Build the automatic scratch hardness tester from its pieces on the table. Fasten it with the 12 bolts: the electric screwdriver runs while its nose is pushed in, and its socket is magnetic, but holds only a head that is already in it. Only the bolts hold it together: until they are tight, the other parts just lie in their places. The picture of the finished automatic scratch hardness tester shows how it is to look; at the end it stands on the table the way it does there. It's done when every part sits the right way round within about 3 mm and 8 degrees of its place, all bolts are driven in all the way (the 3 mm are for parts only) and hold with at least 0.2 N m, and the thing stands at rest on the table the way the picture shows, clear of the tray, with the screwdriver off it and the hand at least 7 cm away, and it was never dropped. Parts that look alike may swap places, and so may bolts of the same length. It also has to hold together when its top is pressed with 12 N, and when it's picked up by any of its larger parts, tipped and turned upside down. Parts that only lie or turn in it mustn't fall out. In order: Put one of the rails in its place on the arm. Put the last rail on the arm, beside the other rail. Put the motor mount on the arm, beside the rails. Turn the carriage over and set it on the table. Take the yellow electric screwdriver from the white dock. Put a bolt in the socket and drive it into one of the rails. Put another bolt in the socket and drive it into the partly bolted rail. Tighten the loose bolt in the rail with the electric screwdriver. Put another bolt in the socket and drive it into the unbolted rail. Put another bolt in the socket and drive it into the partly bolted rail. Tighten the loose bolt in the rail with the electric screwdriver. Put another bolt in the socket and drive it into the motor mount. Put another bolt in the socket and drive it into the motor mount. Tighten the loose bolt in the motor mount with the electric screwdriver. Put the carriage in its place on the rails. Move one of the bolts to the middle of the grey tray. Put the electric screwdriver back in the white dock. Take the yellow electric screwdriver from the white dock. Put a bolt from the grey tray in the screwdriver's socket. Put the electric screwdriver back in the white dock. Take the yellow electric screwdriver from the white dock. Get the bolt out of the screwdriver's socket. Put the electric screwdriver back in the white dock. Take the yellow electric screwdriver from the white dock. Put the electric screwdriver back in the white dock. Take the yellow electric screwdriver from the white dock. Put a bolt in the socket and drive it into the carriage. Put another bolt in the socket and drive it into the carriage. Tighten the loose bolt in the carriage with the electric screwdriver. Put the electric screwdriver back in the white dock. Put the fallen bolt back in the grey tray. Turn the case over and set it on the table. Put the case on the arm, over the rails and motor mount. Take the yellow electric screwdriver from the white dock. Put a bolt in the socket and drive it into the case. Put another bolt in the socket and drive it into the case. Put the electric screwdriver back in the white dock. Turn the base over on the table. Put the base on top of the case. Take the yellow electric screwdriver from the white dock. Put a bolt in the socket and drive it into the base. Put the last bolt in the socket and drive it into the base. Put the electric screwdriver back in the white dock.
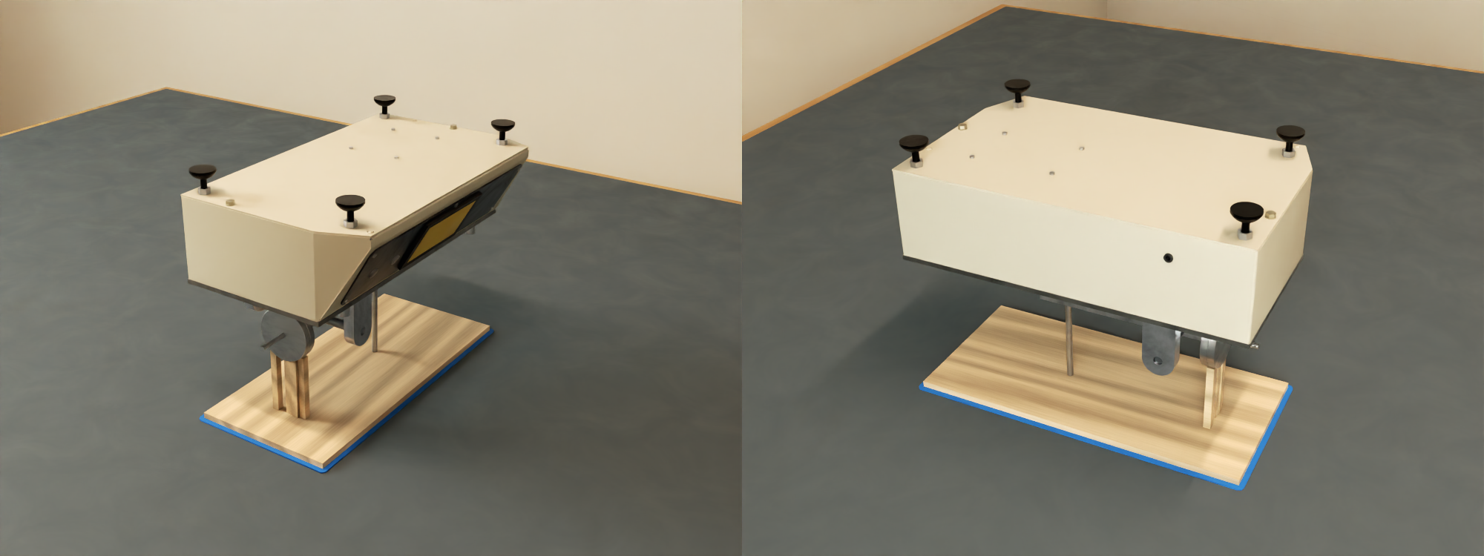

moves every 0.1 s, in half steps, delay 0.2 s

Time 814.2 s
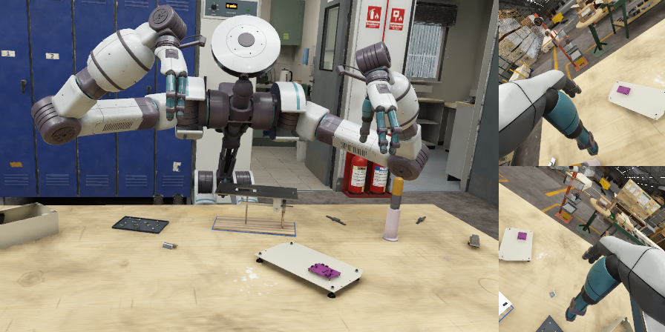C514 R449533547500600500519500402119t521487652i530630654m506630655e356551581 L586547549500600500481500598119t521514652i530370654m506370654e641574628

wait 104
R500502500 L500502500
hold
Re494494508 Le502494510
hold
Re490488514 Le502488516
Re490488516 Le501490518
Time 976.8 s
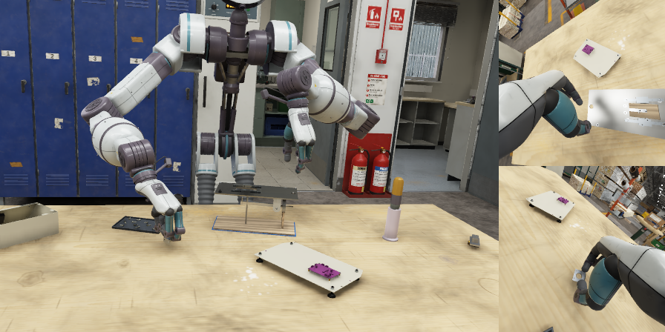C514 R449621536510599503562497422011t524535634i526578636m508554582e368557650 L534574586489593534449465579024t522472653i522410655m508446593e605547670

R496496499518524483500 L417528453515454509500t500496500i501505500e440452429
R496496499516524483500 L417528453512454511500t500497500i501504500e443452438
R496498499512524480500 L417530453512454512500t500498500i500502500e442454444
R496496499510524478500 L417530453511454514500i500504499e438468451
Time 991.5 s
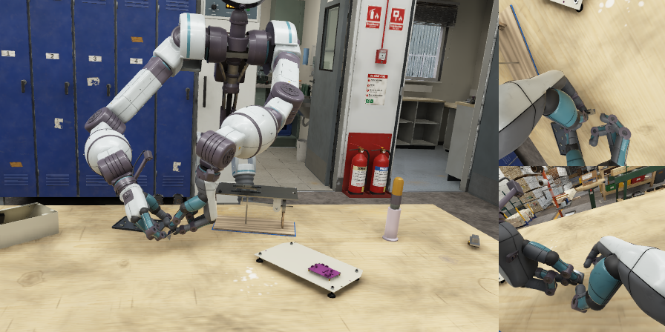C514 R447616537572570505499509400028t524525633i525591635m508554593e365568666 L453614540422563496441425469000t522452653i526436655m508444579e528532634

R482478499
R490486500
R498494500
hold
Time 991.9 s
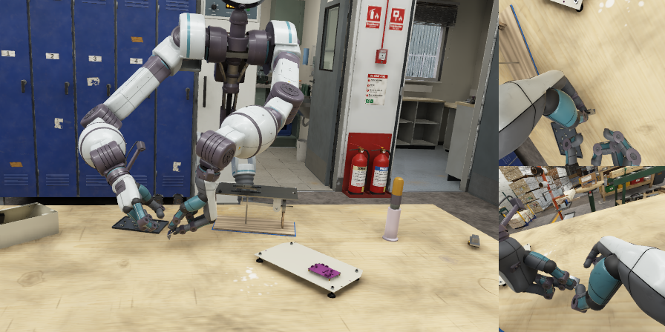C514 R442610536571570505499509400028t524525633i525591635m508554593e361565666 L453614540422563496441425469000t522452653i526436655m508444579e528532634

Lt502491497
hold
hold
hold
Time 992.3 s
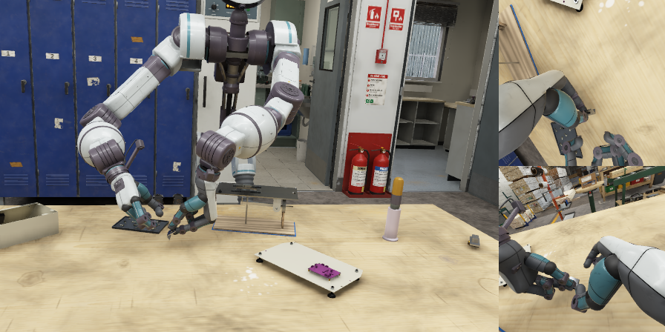C514 R442609536572570505499509400028t524525633i525591635m508554593e361565666 L453614540422563496441425469000t522452653i526436655m508444579e528532634

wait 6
Lt502492498
R500498502 L500498500
R498490510499496504500 L502492500e509488496
R496478520498490510500 L504482501500504498500
R495458538499482518500 L509470504499514496500e512470488
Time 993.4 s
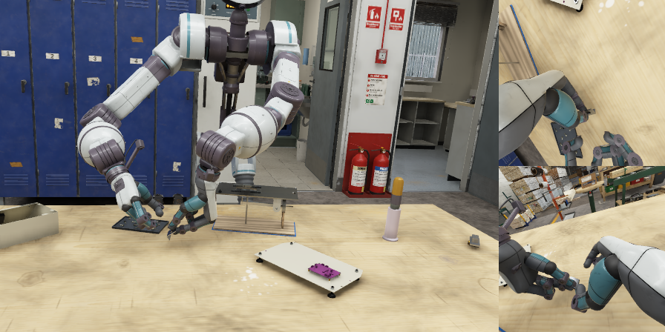C514 R442609536572570505499509400028t524525633i525591635m508554593e361565666 L453614540422563496441425469000t523452653i526436655m508444579e529532634

R494442554497476526500 L515464507499526494500
R492428564494470531500 L526462511498540487500
R491422568492468533500 L531464518497554485500
R489418567490466531500 L535466521495560483500
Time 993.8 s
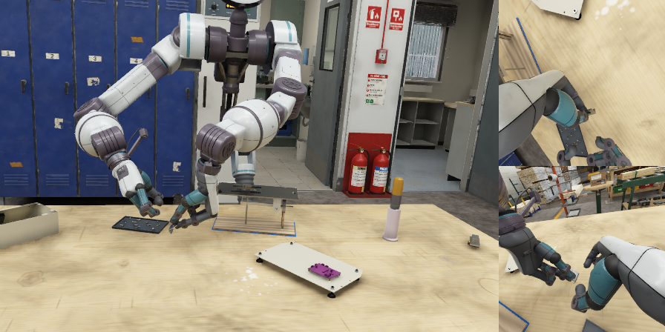C514 R441601544562578511509507401028t524525633i525591635m508554593e354558667 L455609541424565503437427475000t523452653i526436655m508444579e531527632

R491420569490466531500 L535466521495562483500e515464487
R491424569488466530500e453432503 L533466521493564482500
R493426570486466530500 L534468523491564484500
R492424572484466530500 L536466525489564486500
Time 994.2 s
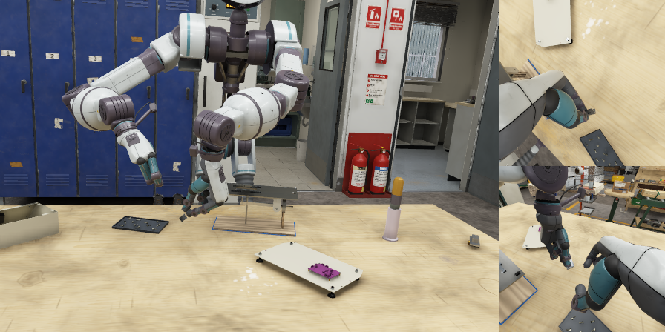C514 R438586558538591516530504405028t524525633i525591635m508554593e343545668 L463602547439574530425435507000t523452653i526436655m508444579e533520630

R494426574482466529500 L535468527488564488500
R493428570483468525500 L533466527485562491500
R494434564484472521500 L532466526485562493500
R494454550489478516500 L533470529485562493500t502491497
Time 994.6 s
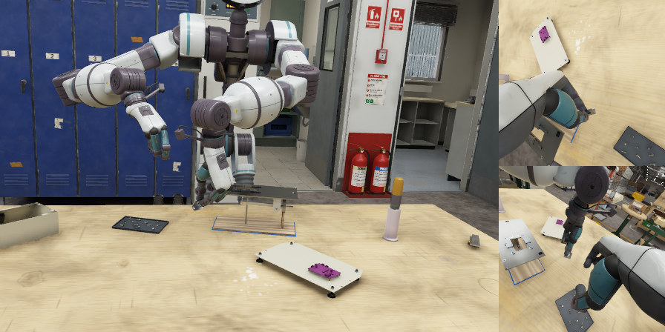C514 R435571573514599509551501414028t524525633i525591635m508554593e333532671 L471595553466582546431445547000t523452653i526436655m508444579e543514629

R496468532492486511500 L533468529485562495500
R497486514497492506500 L535470531484562499500
L535472531484564501500e590472519
L537478532483562503500
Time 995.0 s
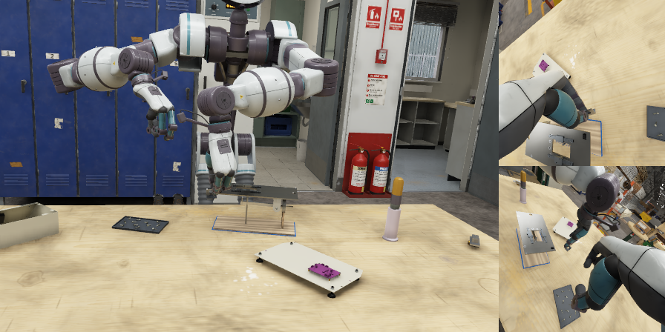C514 R433560583501600500564499423028t524525633i525591635m508554593e328523674 L480589559493589545458457580000t523452653i526435655m508444579e559508630

L537480532485562505500
R500498500 L539484532484562507500e595486537
L541486532484562509500
L541486532486562511500
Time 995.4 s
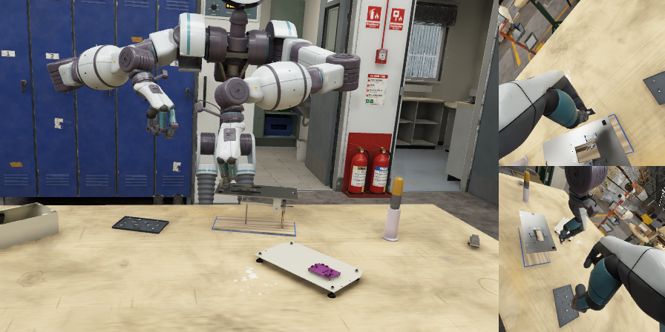C514 R433560584500600500565500424028t524525633i525591635m508554593e328522674 L488584565511594532500468595000t523452653i526435655m508444579e578503635

L539484530487562514500
L539488530491562515500e583498555
L541492530491562515500
L543496531493562517500
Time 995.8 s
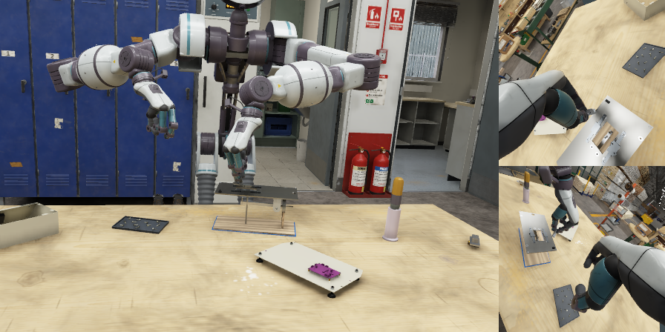C514 R433559584500600500565500424028t524525633i525591635m508554593e327522674 L496580571515598514545481587000t523452653i526435655m508444579e598502645

L545502531496562520500
L544502527498560520500
L541502522499556518500
L537514517501548516500e523534531
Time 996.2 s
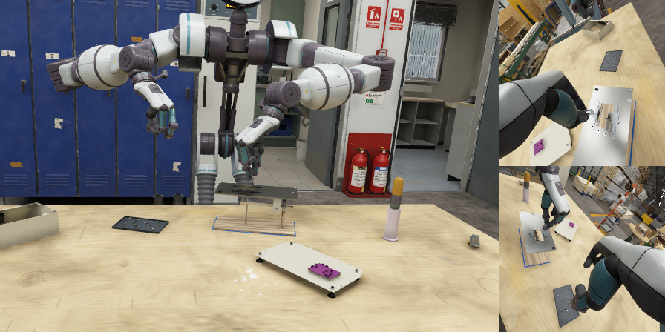C514 R433559584500600500565500424028t524525633i525591635m508554593e328522674 L505579577508600501581492558000t523452653i526435655m508444579e613503656

L532526512501540515500
L519532508502526509500
L509534504503512505500
R500500500 L502520500
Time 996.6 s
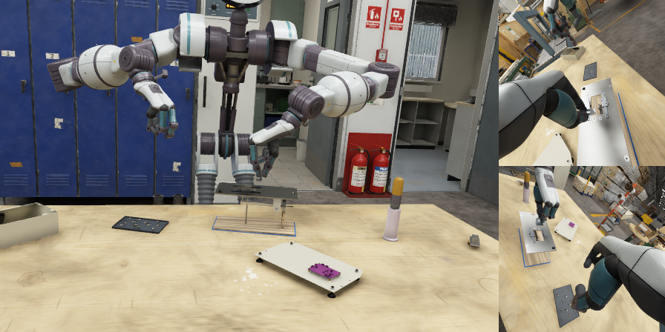C514 R433559584500600500565500424028t524525633i525591635m508554593e328522674 L512582582497600498597504525000t523452653i526435655m508444579e619510664

L500510500502502500500
hold
hold
hold
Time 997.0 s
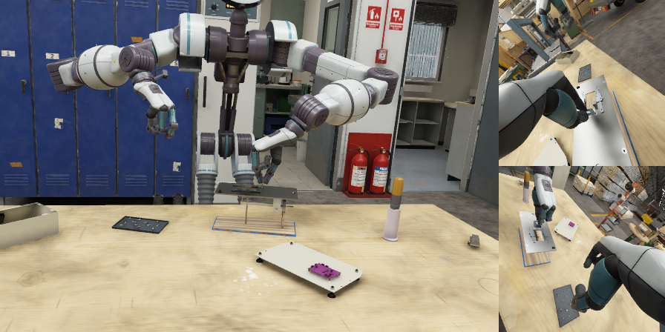C514 R433559584500600500565500424028t524525633i525591635m508554593e328522674 L513586582495600499598505519000t523452653i526435655m508444579e618514664

hold
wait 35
L502502500499500504500
L502504500499502506500
L504508501498504508500
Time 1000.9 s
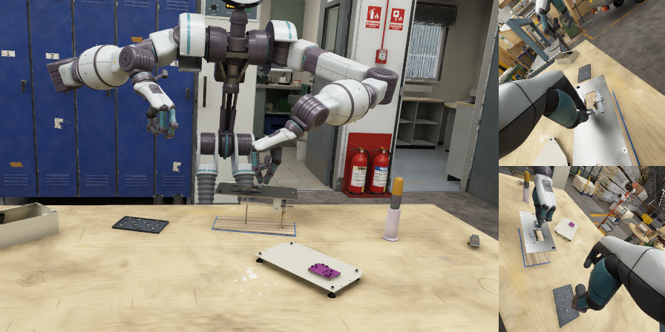C514 R433559584500600500565500424028t524525633i525591635m508554593e328522674 L513586582495600499598505518000t523452653i526435655m508444579e618514664

L502510500498504510500
L502510500
L500506500500502502500
hold
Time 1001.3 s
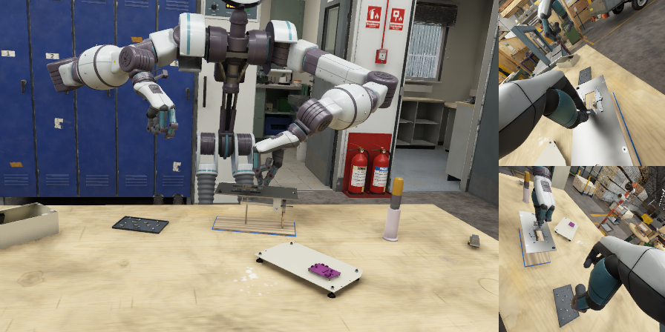C514 R433559584500600500565500424028t524525633i525591635m508554593e328522674 L513588582488599499598512516000t523452653i526435655m508444579e619517666

hold
hold
hold
hold
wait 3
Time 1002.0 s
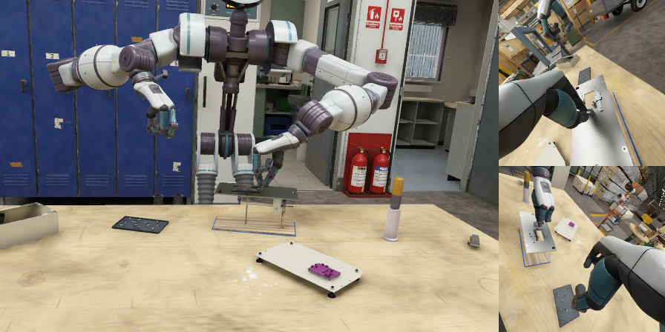C514 R433559584500600500565500424028t524525633i525591635m508554593e328522674 L513588582488599498598512515000t523452653i526435655m508444579e618518666

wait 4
L500502500
hold
L500502500
L500502500
hold
L500502500
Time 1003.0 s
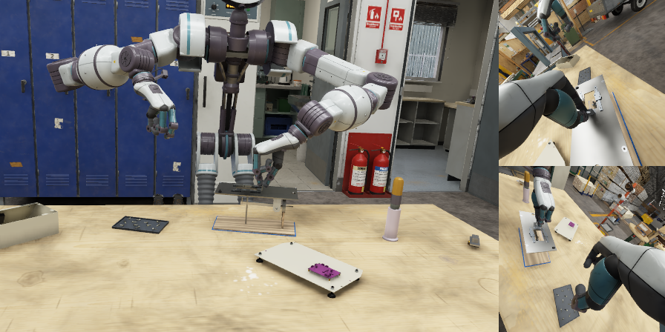C514 R433559584500600500565500424028t524525633i525591635m508554593e328522674 L513589582488599498598512515000t523452653i526435655m508444579e618518666

L500502500
hold
L500502500
L500502500
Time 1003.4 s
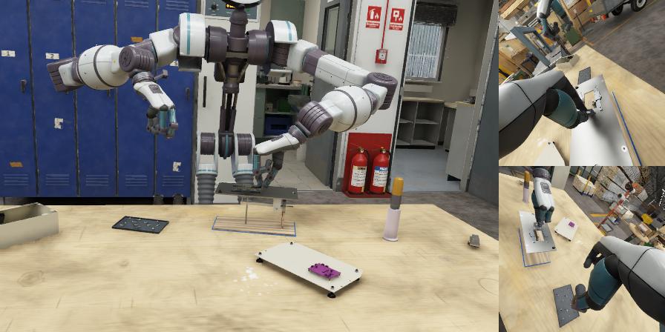C514 R433559584500600500565500424028t524525633i525591635m508554593e328522674 L513589582488599498598512515000t523452653i526435655m508444579e618519666

L500504500
hold
L500502502
L500502502t503492498
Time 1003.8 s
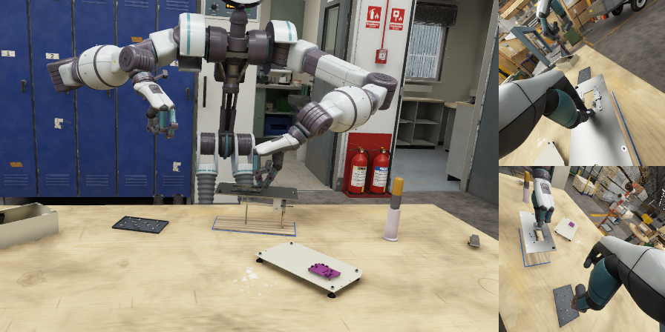C514 R433559584500600500565500424028t524525633i525591635m508554593e328522674 L513590582488599498598512515000t523452653i526435655m508444579e618519666

L500504500e502496498
L500500500
hold
hold
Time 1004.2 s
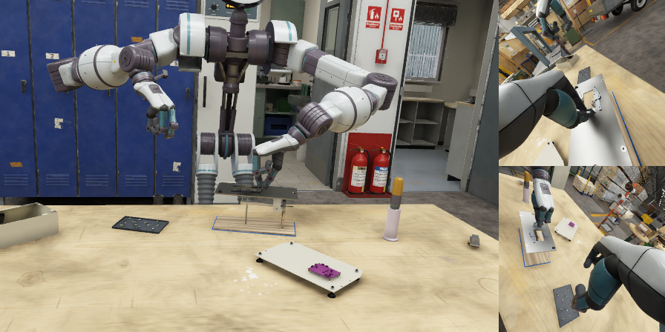C514 R433559584500600500565500424028t524525633i525591635m508554593e328522674 L513590582488599498598512515000t523452653i526435655m508444579e618519666

hold
hold
hold
hold
hold
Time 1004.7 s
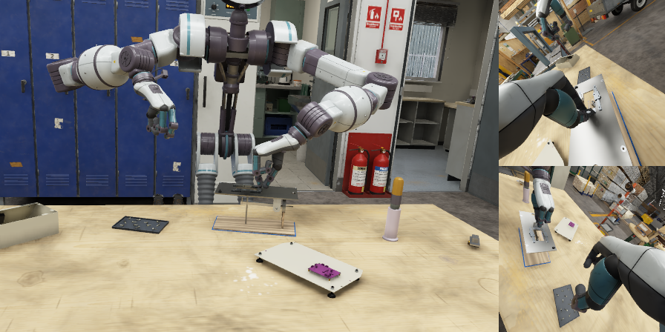C514 R433559584500600500565500424028t524525633i525591635m508554593e328523674 L513590582488599499598512515000t523452653i526435655m508444579e619518666

hold
hold
Lt502492497
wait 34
Lt501492498
hold
hold
hold
hold
hold
hold
hold
hold
hold
hold
hold
hold
L500500498
L501500496500502502500
hold
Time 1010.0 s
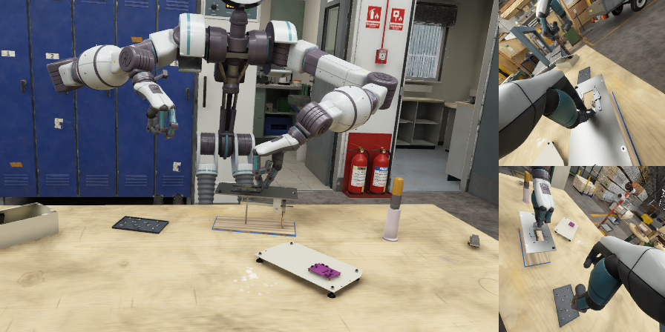C514 R433559584500600500565500424028t524525633i525591635m508554593e328523674 L513590582488599499598512515000t523452653i526435655m508444579e619518666

L500500498500502500500
hold
hold
Lt501496499i500504499
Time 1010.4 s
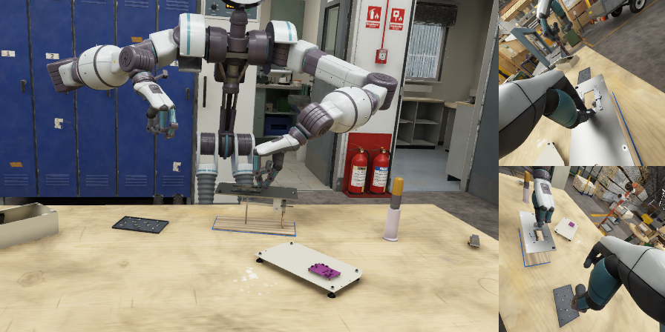C514 R433559584500600500565500424028t524525633i525591635m508554593e328523674 L513590582488599498598512514000t523452653i526435655m508444579e618519666

Lt501500500i500501500
Lt500501500i500499500
Lt500501500
Lt500501500i500499500
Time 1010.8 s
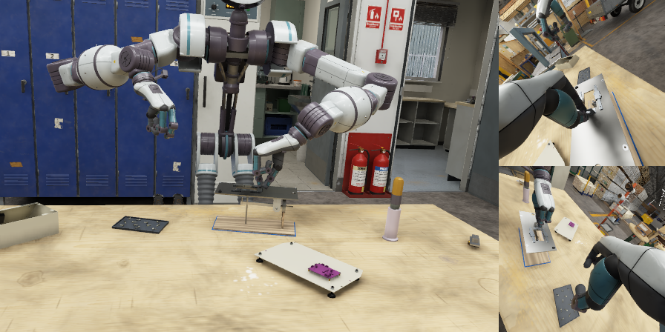C514 R433559584500600500565500424028t524525633i525591635m508554593e328523674 L513590582488599498598512514000t523453653i525435655m508444579e618519666

Lt500501500i500499500
Lt500505500i499494500m500500501
Lt500508500i499490500m500501506
Lt499511500i498487500m500500507
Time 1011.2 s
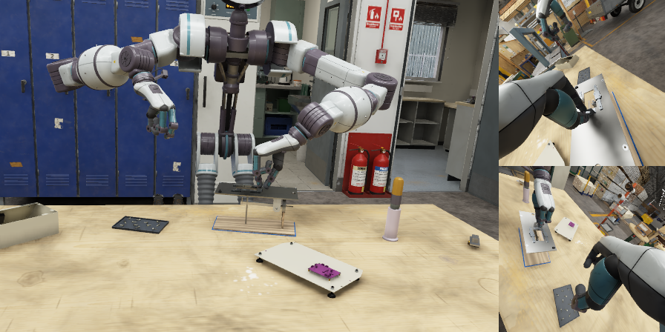C514 R433559584500600500565500424028t524525633i525591635m508554593e328523674 L513590582488599498598512514000t523455653i526433655m508444579e618519666

Lt499510500i498488500m500501505
Lt499506500i498492500m500502505
Lm500502505
Lm500500506
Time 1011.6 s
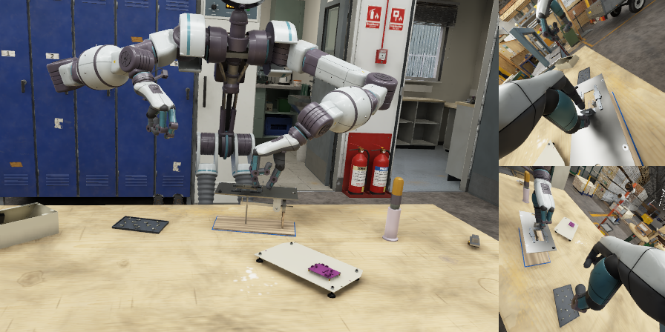C514 R433559584500600500565500424028t524525633i525591635m508554593e328523674 L513590582488599498598512514011t522465653i524421655m508445586e618519666

Lm500500503
Lm500499502
Lm500499501
hold
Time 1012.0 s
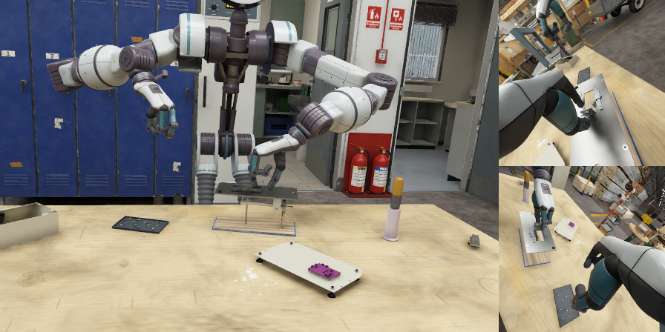C514 R433559584500600500565500424028t524525633i525591635m508554593e328523674 L513590582488599498598512514016t521468653i523417655m509446592e618519666

hold
Lm500500501
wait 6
L500496500
L500488498
L502474492
L501458484
L502454478
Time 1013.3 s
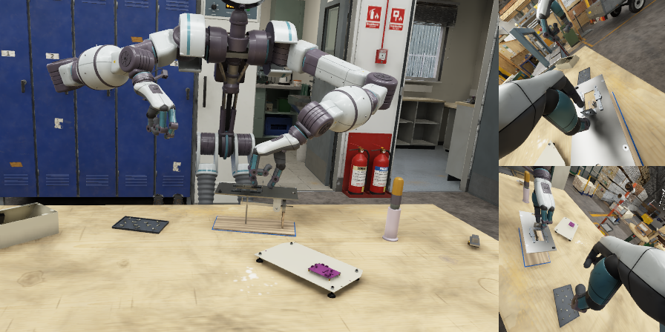C514 R433559584500600500565500424028t524525633i525591635m508554593e328523674 L513589582488599498598512514016t521468653i523417655m509446593e618518666

L504464478
L503478484
L502490492
L500498498
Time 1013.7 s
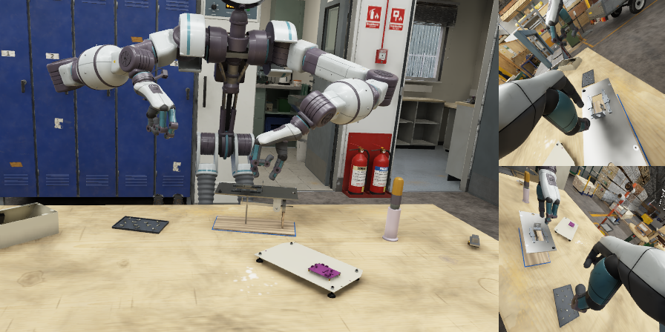C514 R433559584500600500565500424028t524525633i525591635m508554593e328523674 L514580578488599498598512514016t521468653i523417655m509446593e618515664

hold
hold
hold
hold
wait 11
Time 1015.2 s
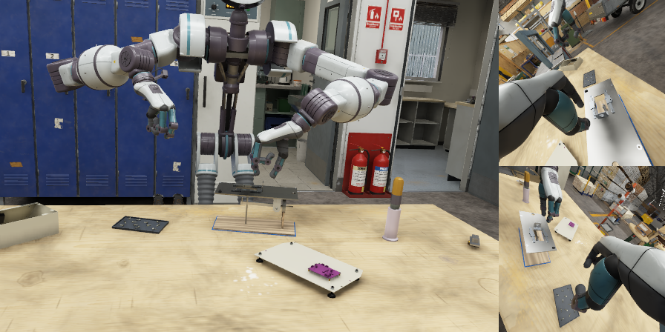C514 R433559584500600500565500424028t524525633i525591635m508554593e328523674 L514579577488599498598512514016t521468653i523417655m509446593e617515663

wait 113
Li500499500
Lt500507501i499491501
Lt499522502i498475502
Lt500537500i499466500
Lt500538498i500467498
Lt501526497i501477496
Lt500513497i500487497
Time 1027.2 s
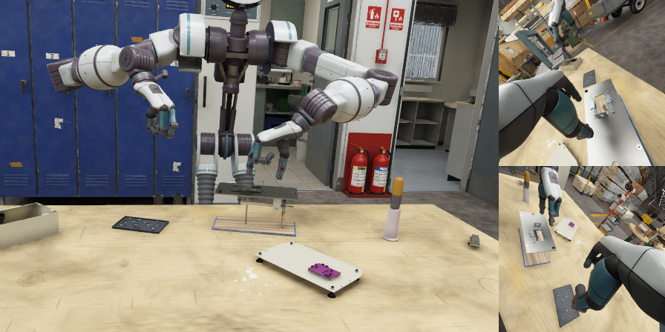C514 R433559584500600500565500424028t524525633i525591635m508554593e328523674 L514579577488599498598512514057t521494655i521388657m509446593e617515663

hold
hold
Lt500501500
hold
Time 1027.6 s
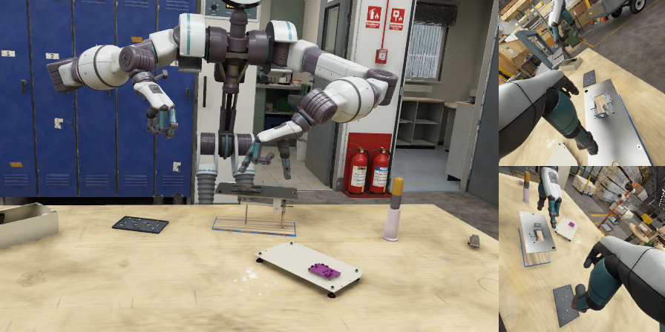C514 R433559584500600500565500424028t524525633i525591635m508554593e328523674 L514579577488599498598512514084t521513652i522371653m509446593e617515663

hold
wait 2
Lt500495501i500501500
L510500500500494500500t500491501i500504501
L524498501500488500500t500489501i500507502
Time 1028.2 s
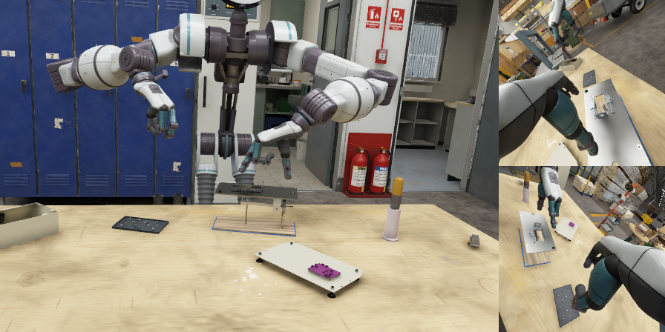C514 R433559584500600500565500424028t524525633i525591635m508554593e328523674 L514579577488599498598512514085t521514652i521371653m509446593e617515663

L551494502500476500500t500489500i500509501
L577490501502466498500t500489500i500510501e551474553
L595488502502458498500t500489500i500511500
L602488501502452500500t500489500i500510500
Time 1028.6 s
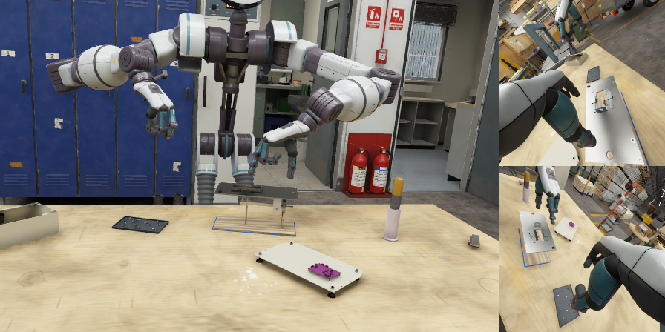C514 R433560584500600500565500424028t524525633i525591635m508554593e328523674 L522578577489599498596512527067t521501653i522380655m509446593e621514667

L603494504502450500500t500490497i500511500e556470570
L601492503502452498500t501489490i500511496
L599488503502452498500t503489483i501511490
L601492503502450500500t502491483i502510484
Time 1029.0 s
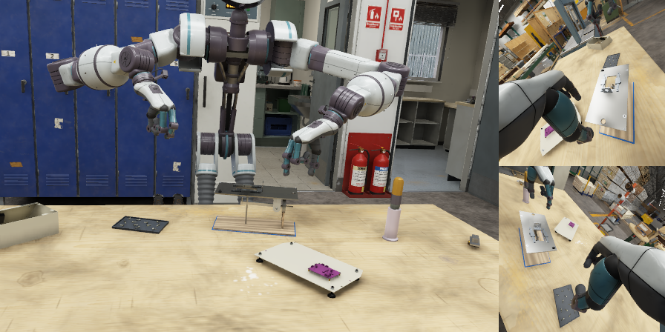C514 R433559584500600500565500424028t524525633i525591635m508554593e328522674 L543576577490599496581510558047t522487652i522393655m509446593e633508682

L604490500502450500500t501493489i502509484e533474559
L604490500502452500500t500493495i502509490
L602490499502452500500t500495499i502509496
L602492499504450501500t500495500
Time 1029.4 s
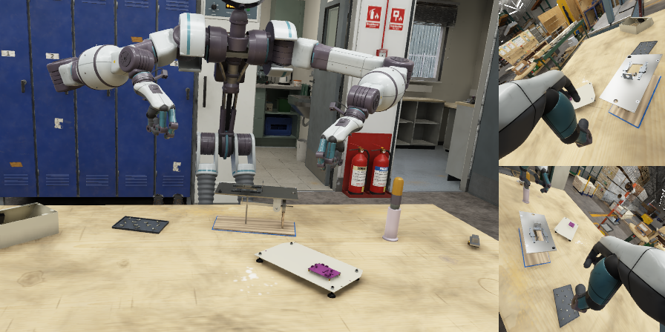C514 R433559584500600500565500424028t524525633i525591635m508554593e328522674 L565574577492600495555509583028t524475634i524408637m509446593e642502695

L600488499504450499500t500494500i500505500e518486542
L600488499502452498500t500502500i500503500m500500499
L602490497502452500500t501501499i501505499m500500497
L606492500502450500500t501499499i501506498m500501496e510492532
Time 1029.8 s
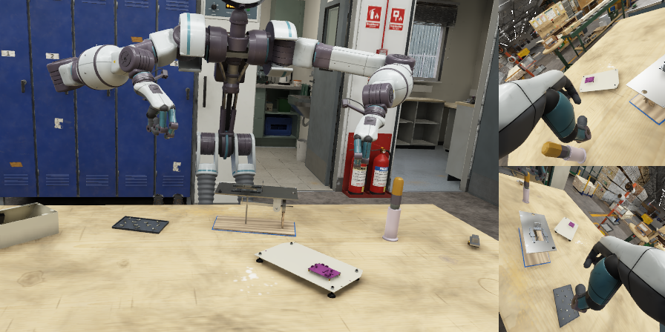C514 R433559584500600500565500424028t524525633i525591635m508554593e328522674 L587572577493600495522507597017t524468633i525416635m509446593e646499706

L606500502502450500500t501496499m500500496
L604508502502452500500t500495499i500503499m500500496
L602518501502452500500t499500501i499496502m500500499
L602518499502450500500t499499501m500500505e502502509
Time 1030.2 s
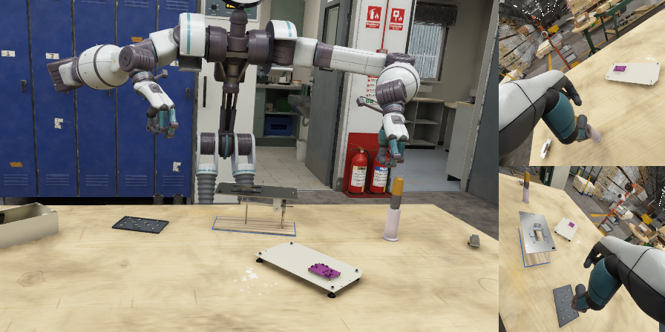C514 R433559584500600500565500424028t524525633i525591635m508554593e328522674 L609571577493600494486505599013t525467632i526422633m509446589e649498713

L602518499502450500500
L600522501502452500500
L593532504500454500500
L589542503500456500500e496512489
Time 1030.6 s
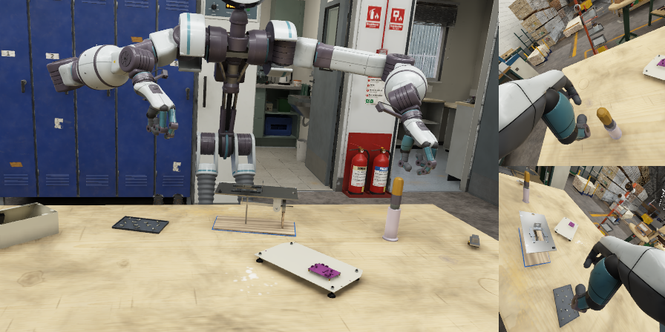C514 R433559584500600500565500424028t524525633i525591635m508554593e328522674 L631575577493599493452503588014t524466633i526418635m509446592e649499715

L586552500502458500500
L582560498502460500500
L580568499500462500500
L579568501500462500500
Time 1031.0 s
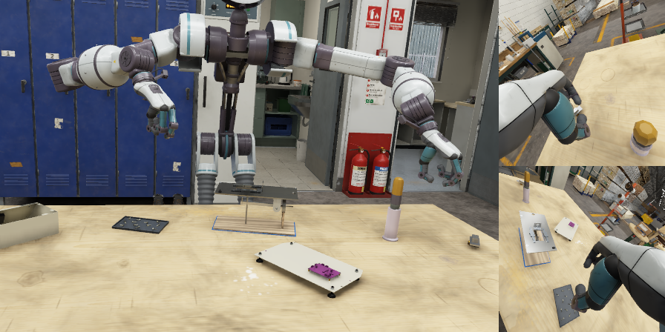C514 R433559584500600500565500424028t524525633i525591635m508554593e328522674 L650583578494599491427502568014t524466633i526418635m509446593e649501713

L581568503500462500500e484526464
L579568501500462500500
L577568503500462500500
L569566503500464500500
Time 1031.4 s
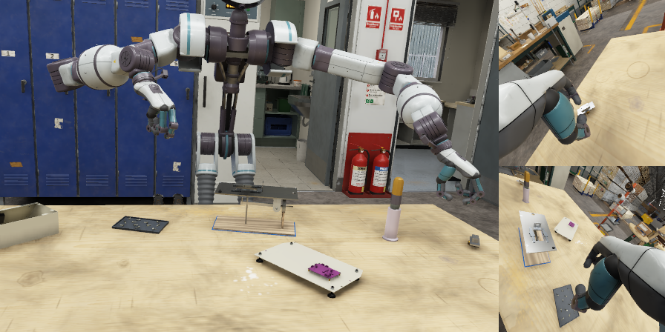C514 R433559584500600500565500424028t524525633i525591635m508554593e328522674 L667597578495599489411501545014t524466633i526418635m509446593e646507708

L553552500500472500500
L537536499500480498500
L518518500500490498500
L504508501
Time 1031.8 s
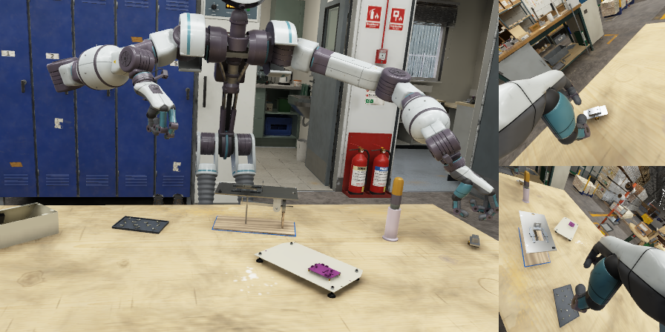C514 R433559584500600500565500424028t524525633i525591635m508554593e328522674 L681609578497599488403499523014t524466633i526418635m509446593e641514700

hold
hold
hold
L500502500
